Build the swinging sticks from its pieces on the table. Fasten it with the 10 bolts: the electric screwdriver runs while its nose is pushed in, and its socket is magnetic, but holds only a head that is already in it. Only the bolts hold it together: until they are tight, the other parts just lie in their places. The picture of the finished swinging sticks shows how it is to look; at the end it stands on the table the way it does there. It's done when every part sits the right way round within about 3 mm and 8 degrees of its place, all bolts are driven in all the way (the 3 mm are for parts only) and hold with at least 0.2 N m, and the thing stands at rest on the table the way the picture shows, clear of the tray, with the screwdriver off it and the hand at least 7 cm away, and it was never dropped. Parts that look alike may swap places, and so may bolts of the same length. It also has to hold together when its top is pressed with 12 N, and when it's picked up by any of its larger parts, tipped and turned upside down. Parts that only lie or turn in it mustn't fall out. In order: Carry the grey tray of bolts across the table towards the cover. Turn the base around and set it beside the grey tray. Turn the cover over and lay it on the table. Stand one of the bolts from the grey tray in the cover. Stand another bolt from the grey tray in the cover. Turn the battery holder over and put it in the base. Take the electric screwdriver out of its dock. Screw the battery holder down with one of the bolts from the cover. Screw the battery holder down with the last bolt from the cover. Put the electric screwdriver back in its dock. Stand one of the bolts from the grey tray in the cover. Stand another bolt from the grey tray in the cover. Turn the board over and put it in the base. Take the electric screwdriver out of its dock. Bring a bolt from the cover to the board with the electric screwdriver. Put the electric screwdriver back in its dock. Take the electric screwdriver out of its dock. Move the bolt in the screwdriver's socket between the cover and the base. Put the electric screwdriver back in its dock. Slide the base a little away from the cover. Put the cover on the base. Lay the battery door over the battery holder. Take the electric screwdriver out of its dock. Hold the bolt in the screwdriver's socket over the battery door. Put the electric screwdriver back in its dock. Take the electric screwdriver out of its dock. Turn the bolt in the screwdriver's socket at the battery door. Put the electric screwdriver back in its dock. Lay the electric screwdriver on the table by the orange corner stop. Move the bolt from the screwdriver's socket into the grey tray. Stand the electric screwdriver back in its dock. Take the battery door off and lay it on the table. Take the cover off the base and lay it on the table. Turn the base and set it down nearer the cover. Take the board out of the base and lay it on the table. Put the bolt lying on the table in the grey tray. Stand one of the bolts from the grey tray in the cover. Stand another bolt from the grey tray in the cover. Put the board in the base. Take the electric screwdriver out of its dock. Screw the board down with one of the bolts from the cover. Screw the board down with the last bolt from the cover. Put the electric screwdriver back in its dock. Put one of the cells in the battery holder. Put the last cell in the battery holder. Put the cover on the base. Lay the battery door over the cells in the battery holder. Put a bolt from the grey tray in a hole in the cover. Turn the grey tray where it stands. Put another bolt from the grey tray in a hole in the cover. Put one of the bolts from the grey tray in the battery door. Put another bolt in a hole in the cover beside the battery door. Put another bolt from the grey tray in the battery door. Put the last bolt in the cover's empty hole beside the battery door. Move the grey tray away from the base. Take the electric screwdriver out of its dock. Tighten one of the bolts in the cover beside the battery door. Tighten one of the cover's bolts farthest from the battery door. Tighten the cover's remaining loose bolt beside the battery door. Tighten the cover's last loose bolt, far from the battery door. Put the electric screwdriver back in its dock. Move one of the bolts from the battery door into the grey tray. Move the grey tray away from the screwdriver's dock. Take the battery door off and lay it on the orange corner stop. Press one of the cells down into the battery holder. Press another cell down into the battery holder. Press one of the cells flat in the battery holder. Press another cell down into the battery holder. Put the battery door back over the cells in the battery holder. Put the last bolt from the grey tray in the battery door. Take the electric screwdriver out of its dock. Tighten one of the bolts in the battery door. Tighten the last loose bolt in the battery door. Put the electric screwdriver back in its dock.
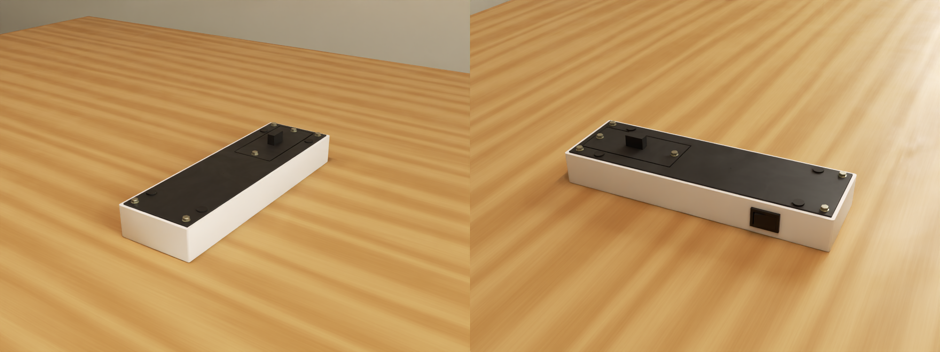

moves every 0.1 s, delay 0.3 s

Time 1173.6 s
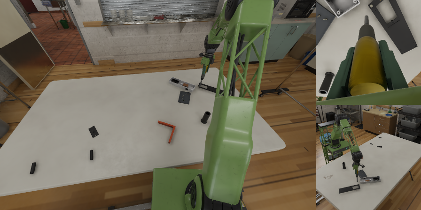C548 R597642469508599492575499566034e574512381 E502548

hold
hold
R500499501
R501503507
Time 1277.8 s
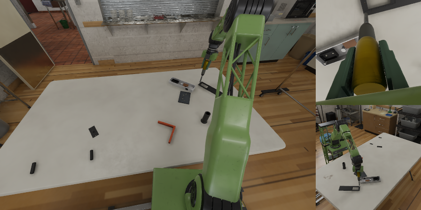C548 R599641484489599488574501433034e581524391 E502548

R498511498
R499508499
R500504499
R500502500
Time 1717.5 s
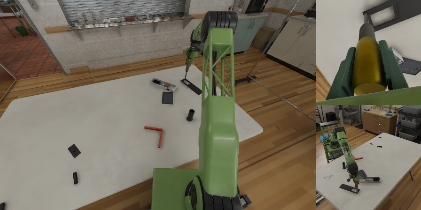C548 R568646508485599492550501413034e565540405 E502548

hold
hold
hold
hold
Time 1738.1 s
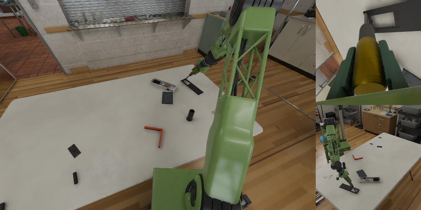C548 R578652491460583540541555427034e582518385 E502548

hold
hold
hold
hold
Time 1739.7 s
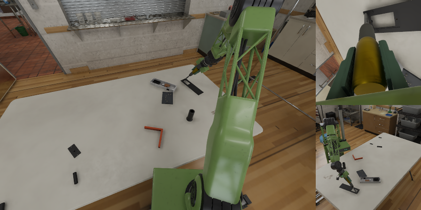C548 R578652491460583540541555427034e582518385 E502548

hold
hold
hold
hold
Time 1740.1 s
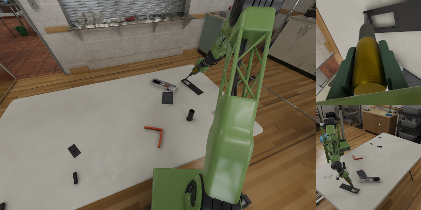C548 R578652491460583540541555427034e582518385 E502548

hold
hold
hold
hold
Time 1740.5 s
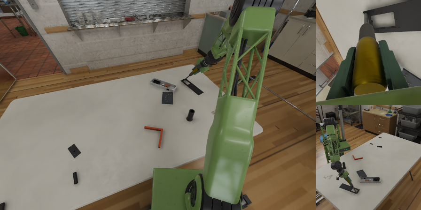C548 R578652491460583540541555427034e582518385 E502548

hold
hold
hold
hold
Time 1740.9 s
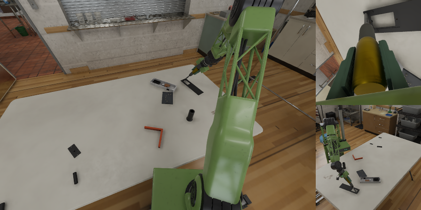C548 R578652491460583540541555427034e582518385 E502548

hold
hold
hold
hold
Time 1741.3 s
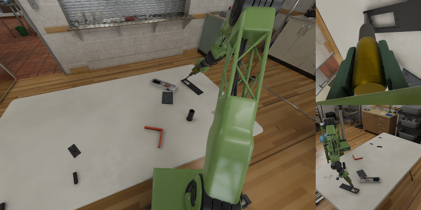C548 R578652491460583540541555427034e582518385 E502548

hold
hold
hold
hold
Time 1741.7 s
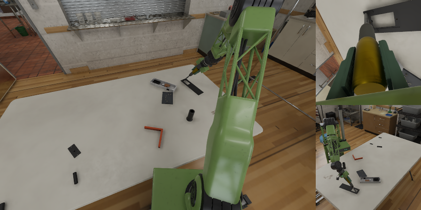C548 R578652491460583540541555427034e582518385 E502548

hold
hold
hold
hold
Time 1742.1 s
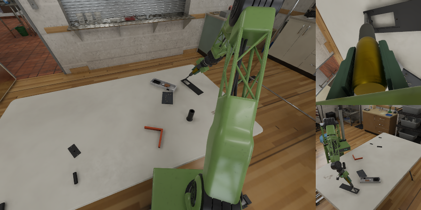C548 R578652491460583540541555427034e582518385 E502548

hold
R499498501499500500500
R497496504496500498500
R495495508493500496500
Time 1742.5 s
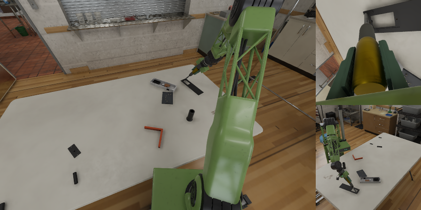C548 R578652491460583540541555427034e582518385 E502548

R493494510492500495500
R494494511491500495500
R493494512491500495500
R494495511492500495500
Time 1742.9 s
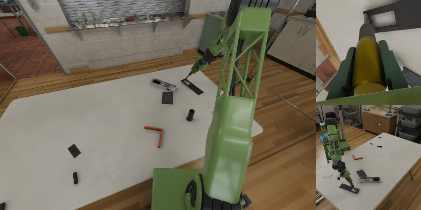C548 R576650493464587533543547423034e579518386 E502548

R496496506495500497500
R498499502498500499500
R500500501
hold
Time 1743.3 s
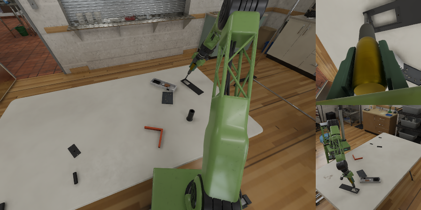C548 R574648498470593520546533418034e574522390 E502548

hold
hold
hold
hold
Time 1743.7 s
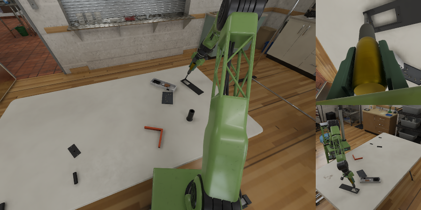C548 R573648498471594519547532417034e574523391 E502548

hold
hold
hold
hold
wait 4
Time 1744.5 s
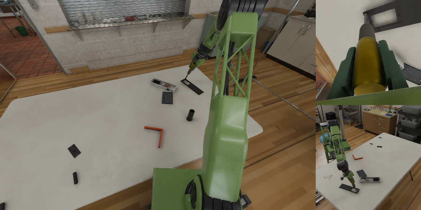C548 R573648498471594519547532417034e574523391 E502548

hold
hold
hold
hold
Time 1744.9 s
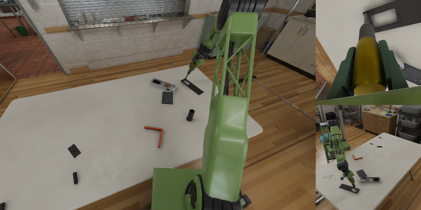C548 R573648498471594519547532417034e574523391 E502548

hold
hold
hold
hold
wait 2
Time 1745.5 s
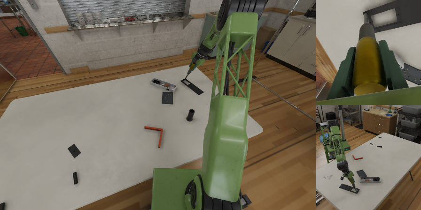C548 R573648498471594519547532417034e574523391 E502548

hold
hold
hold
hold
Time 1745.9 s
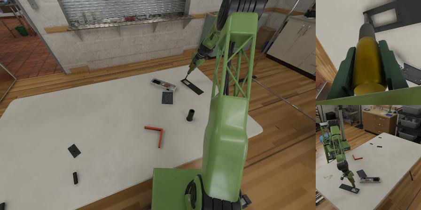C548 R573648498471594520547532417034e574523391 E502548

hold
hold
hold
hold
